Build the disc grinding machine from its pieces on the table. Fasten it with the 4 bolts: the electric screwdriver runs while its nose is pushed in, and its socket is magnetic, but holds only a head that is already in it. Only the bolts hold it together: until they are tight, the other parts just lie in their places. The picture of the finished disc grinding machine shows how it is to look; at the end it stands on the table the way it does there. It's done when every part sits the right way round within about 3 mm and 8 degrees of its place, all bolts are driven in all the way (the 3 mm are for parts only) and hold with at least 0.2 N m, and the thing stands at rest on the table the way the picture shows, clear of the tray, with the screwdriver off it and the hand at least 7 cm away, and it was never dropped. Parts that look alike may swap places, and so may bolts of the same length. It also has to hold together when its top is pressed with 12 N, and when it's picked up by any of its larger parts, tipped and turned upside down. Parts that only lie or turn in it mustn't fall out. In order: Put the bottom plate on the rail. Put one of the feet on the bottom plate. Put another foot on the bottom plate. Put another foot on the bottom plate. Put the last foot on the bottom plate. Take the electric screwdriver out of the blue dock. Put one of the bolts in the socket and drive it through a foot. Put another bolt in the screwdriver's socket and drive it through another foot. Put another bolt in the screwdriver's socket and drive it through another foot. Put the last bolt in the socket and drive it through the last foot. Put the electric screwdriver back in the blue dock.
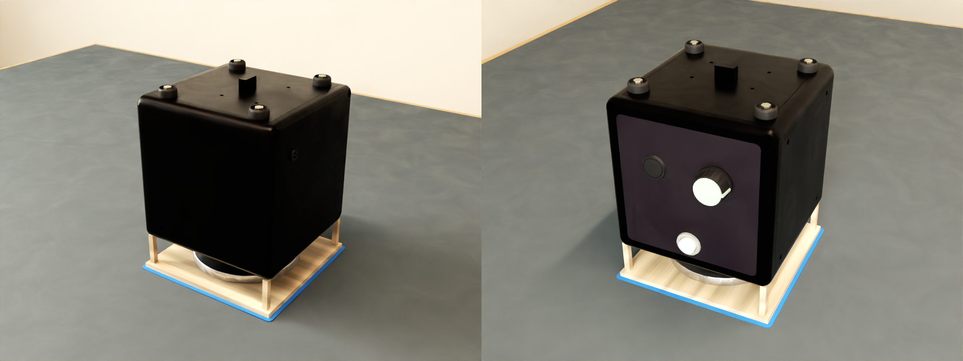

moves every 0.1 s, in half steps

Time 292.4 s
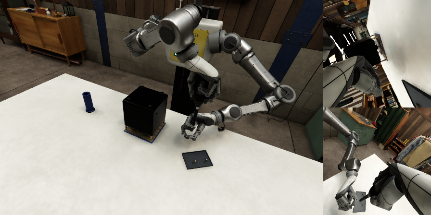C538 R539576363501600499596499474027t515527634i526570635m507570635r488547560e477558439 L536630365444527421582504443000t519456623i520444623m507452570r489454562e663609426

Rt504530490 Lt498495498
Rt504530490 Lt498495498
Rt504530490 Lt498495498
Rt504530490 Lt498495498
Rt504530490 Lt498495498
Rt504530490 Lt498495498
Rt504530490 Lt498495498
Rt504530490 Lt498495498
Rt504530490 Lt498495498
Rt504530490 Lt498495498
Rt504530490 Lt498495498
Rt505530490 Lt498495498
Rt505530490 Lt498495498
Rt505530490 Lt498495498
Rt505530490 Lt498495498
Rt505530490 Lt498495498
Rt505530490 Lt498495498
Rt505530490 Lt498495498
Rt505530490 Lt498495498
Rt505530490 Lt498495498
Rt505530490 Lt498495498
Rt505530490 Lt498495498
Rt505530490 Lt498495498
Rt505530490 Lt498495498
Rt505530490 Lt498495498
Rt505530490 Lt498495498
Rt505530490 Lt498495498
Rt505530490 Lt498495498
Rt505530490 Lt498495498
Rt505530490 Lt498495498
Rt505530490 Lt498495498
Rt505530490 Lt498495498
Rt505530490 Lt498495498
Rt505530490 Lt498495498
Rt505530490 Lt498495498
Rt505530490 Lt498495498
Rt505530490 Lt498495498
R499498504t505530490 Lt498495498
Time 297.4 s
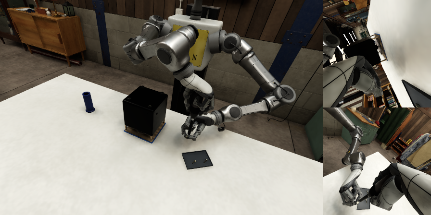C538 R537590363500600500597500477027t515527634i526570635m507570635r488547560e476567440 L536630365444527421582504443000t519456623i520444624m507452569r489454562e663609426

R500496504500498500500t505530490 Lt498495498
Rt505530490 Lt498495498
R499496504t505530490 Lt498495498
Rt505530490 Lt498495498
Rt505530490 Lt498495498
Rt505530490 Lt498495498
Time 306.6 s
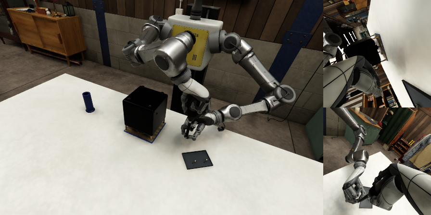C538 R536595364500600500598500482026t515527634i527569635m506570635r488547560e475570440 L536630365444527421582504443000t519456623i520444624m507452570r489454562e663609426

R499496502500490500500 Lt498495498
R499496502500494500500 Lt498495498
Lt498495498
R499496504500506500500 Lt498495498
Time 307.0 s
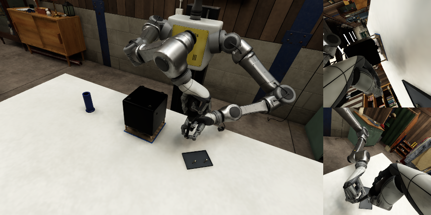C538 R536595364500600501599501485026t515527634i527569635m506570635r488547560e476569440 L536630365444527421582504443000t519456623i520444624m507452570r489454562e663609426

R499496504500512500500 Lt498495498
R499492504498510499500 Lt498495498
R499488504e498490499 Lt498495498
R499480504i497485494 Lt498495498
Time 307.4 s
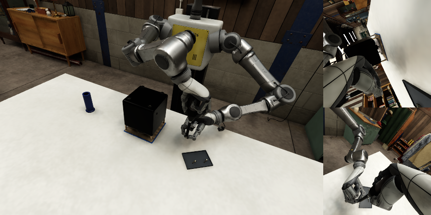C538 R536594364500600500598500480026t515527634i527569635m506570635r488547560e474569440 L536629365444527421582504443000t518456623i520444624m507452570r489454562e663609426

R500468504500500500500 Lt498495498
R500464504 Lt498495497
R500466504 Lt500494498i500504498
R499476504 L499498502
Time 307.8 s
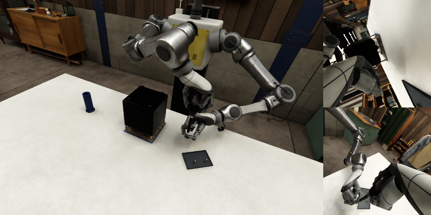C538 R536588364500600500598500480026t515527634i526570635m506570635r488547560e475565440 L536630365444527421582504443000t519455622i520445623m507452569r489454562e662609426

hold
hold
Lt500496498m500500501r500500501
Lm500501502r500500502
hold
hold
Lt501495498
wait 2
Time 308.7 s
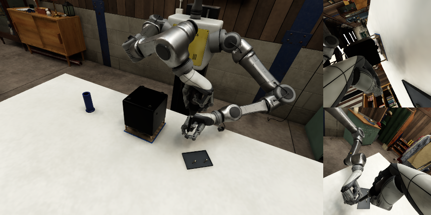C538 R536587364500600501598501480026t515527634i526570635m506570635r488547560e475564440 L536630365444527421582504443000t519454622i520445623m507453571r489454563e662609426

hold
hold
Rm500486494
hold
hold
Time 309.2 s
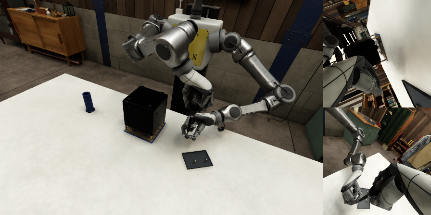C538 R536587364500600501598501480027t515527634i527570635m507570635r488547560e475564440 L536630365444527421582504443000t519454622i520445623m507453571r489454563e662609426

hold
hold
hold
hold
hold
Ri497485495
hold
Rt506530490
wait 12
Rt507530490
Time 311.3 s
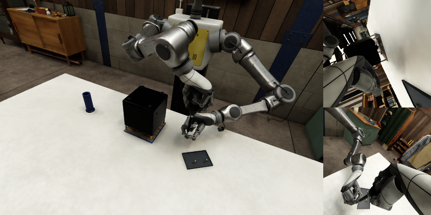C538 R536587364500600501598501480027t515527634i526570635m507570635r488547560e475564440 L536630365444527421582504443000t519454622i520445623m507453571r489454563e662609426

Rt507530490
Rt507530490
Rt507530490
Rt507530490
Rt507530490
Rt507530490
Rt507530490
Rt507530490
Rt507530490
Rt507530490
Rt507530490
Rt507530490
Rt507530490
Rt507530490
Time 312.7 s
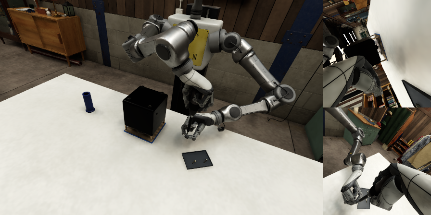C538 R536587364500600501598501480027t515527634i526570635m507570635r488547560e475564440 L536630365444527421582504443000t519454622i520445623m507453571r489454563e662609426

Rt507530490
Rt507530490
Rt507530490
Rt507530490
Rt507530490
R499494504t507530490
R498488506t507530490 L502492505t500499499i500500499m500500502r500501502
R495480507t507530490 L505486508502500501500t499506499i499493500m499499504r500502505
R491466507t507530490 L508476512511498506500t498511500i498489501m499500504r500502507
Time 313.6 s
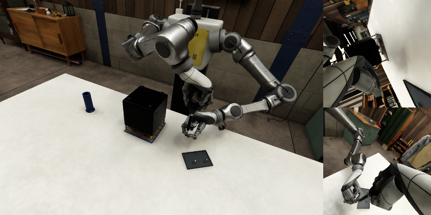C538 R536585364500600501598501480027t515527634i526570635m507570635r488547560e475564440 L537628366444528422582506443000t518457622i519441623m507452574r489456567e663608427

R488450508t507530490 L513468511520494510500i498490501
R482436515500502500500t507530490 L515462510529490515500i499494501m500500502r500500503
R473428520500506500500t507530490 L516456508537486520500i500498500m500500502
R466424528500514500500t507530490 L516452502545482523500m500500502
